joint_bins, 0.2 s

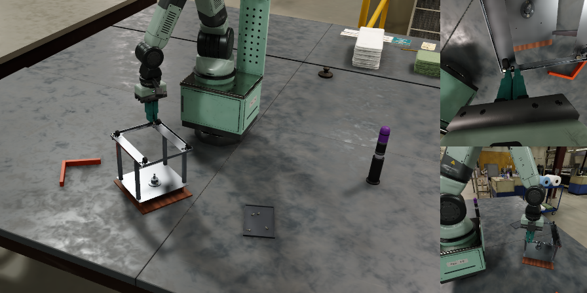R joints -9 24 -28 134 24 27 83, 323 -118 205, -1 0 -100, 85 -52 -1, 6. Camera 1627 648 1026, -79 -31 -53, -39 92 4

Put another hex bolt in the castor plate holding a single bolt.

129 129 129 128 129 127 127 19
